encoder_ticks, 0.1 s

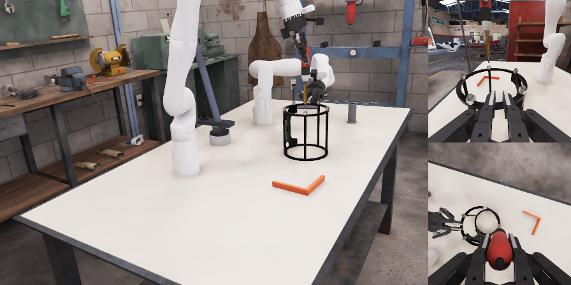R joints 8 13 -44 80 18 77 146, 432 -53 406, 27 8 -96, 29 -96 0, 31. L joints -65 95 -82 131 25 20 76, 378 125 203, 8 -99 -14, -100 -8 1, 14. Camera 917 -1345 588, -54 77 -34, 83 55 -8
2134,2199,1553,2953,2255,2925,3708,31,1304,3131,1116,3534,2334,2279,2908,14

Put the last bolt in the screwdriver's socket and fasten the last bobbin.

2134,2199,1553,2956,2256,2922,3708,1,1306,3128,1120,3536,2337,2279,2908,14
